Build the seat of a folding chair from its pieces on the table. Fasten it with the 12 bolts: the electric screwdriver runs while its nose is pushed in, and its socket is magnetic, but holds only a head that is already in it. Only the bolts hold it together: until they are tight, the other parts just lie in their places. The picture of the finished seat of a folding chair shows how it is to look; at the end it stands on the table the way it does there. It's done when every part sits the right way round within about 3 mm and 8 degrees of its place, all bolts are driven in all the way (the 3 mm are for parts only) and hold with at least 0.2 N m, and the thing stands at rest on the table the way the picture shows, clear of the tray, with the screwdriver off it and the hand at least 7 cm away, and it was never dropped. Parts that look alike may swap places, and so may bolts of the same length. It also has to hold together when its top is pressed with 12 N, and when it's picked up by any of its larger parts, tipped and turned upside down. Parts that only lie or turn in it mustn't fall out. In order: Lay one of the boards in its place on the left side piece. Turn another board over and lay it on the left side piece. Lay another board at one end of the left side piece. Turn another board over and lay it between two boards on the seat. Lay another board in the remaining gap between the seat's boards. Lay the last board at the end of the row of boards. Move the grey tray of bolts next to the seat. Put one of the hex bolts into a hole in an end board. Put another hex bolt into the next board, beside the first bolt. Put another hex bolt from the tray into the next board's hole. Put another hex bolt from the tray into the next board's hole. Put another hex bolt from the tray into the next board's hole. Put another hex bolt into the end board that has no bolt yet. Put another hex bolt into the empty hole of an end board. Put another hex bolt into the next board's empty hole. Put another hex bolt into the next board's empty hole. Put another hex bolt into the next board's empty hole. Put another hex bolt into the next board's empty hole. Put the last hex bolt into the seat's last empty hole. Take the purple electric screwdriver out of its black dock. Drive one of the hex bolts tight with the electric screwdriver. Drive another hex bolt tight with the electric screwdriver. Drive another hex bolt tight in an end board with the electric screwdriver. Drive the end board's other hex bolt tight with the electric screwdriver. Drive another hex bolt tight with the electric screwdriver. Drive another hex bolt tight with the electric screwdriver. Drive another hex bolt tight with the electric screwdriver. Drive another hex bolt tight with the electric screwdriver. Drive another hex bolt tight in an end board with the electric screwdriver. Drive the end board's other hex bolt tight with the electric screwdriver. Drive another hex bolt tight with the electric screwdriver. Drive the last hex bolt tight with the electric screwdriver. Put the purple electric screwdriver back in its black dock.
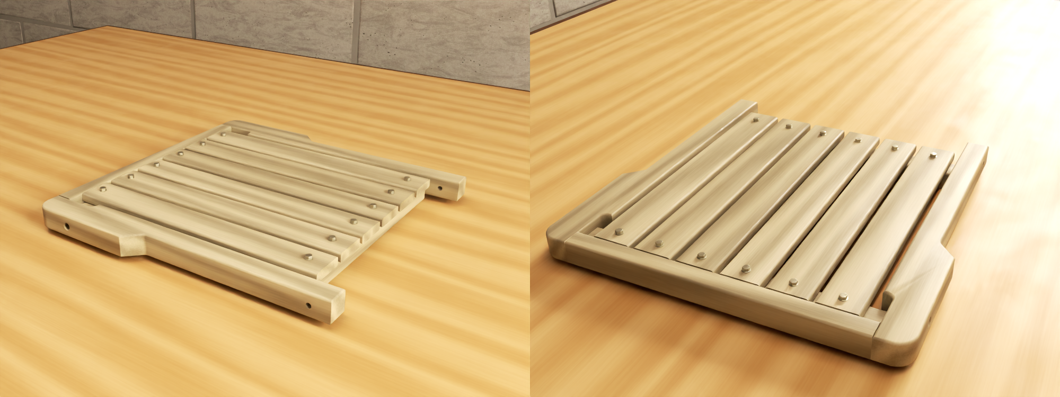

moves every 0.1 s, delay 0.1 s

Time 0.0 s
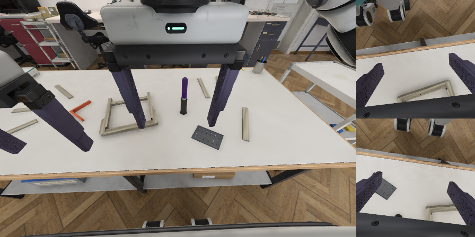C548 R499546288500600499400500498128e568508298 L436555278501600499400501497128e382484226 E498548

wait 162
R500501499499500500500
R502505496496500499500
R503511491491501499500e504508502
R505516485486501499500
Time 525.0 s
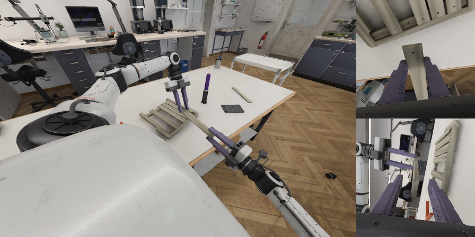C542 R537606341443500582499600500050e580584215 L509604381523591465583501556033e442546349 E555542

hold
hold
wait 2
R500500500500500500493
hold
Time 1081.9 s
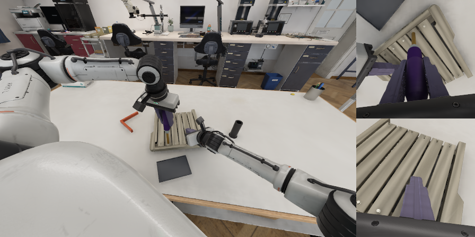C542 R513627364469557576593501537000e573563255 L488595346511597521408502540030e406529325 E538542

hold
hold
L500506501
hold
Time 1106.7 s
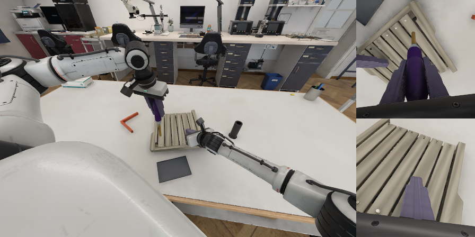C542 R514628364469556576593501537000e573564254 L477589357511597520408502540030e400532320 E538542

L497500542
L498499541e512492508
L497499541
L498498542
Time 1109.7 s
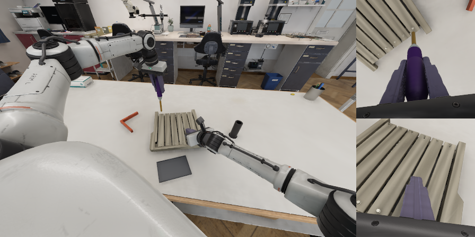C542 R514627364469557576593501537000e573563254 L473587405511597521408502540030e420525332 E538542

hold
hold
hold
hold
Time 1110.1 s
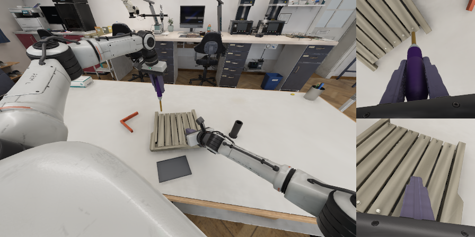C542 R514627364469557576593501537000e573563254 L473587405511597521408502540030e420525332 E538542

hold
hold
R502507499
R502508499
hold
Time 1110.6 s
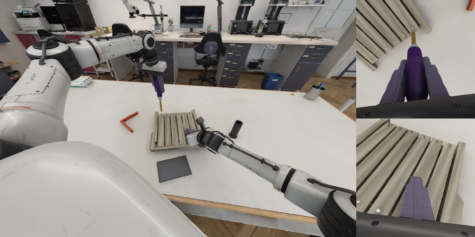C542 R514627364469557576593501537000e573563254 L473587405511597521408502540030e420525332 E538542

hold
hold
hold
hold
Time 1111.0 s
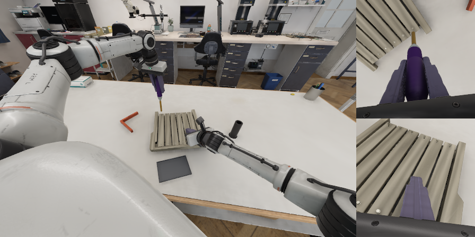C542 R514627364469557576593501537000e573563255 L473587405511597521408502540030e420525332 E538542

hold
hold
hold
hold
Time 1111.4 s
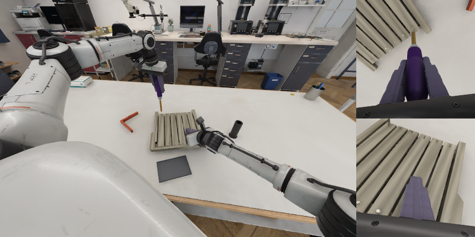C542 R514627364469557576593501537000e573563255 L473587405511597521408502540030e420525332 E538542

hold
hold
hold
hold
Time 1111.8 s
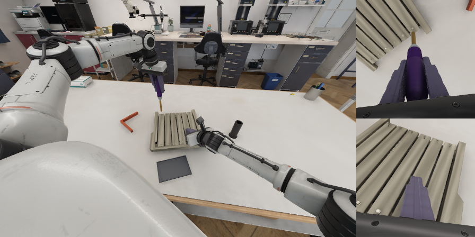C542 R514627364469557576593501537000e573563255 L473587405511597521408502540030e420525332 E538542

hold
hold
hold
R502507498
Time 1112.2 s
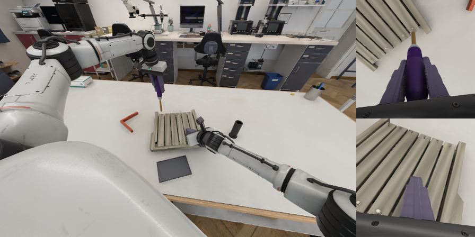C542 R514627364469557576593501537000e573563255 L473587405511597521408502540030e420525332 E538542

hold
hold
hold
hold
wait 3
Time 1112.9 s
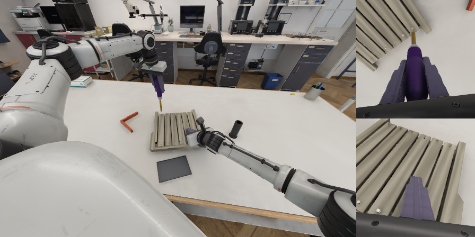C542 R514627363469557576593501537000e573563254 L473587405511597520408502540030e420525332 E538542

hold
hold
hold
hold
R502508499
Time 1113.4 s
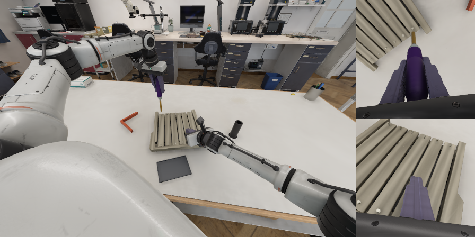C542 R514627363469557576593501537000e573563254 L473587405511597520408502540030e420525332 E538542

hold
hold
hold
hold
